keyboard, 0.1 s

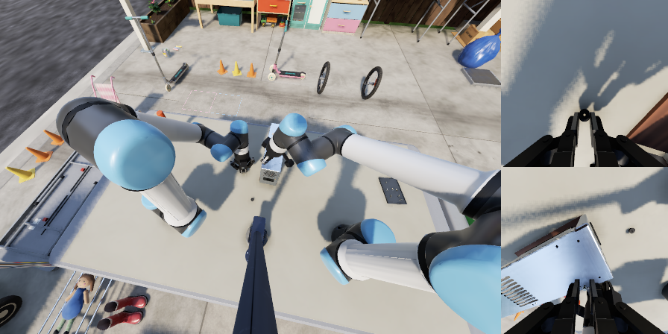R 77 651 406, -20 97 17, -65 0 -76, 14. L -40 810 434, 3 98 -20, 98 1 18, 15. Camera 846, 0 87 49, 100 0 0

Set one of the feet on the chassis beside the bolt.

L> s1 i3 x15
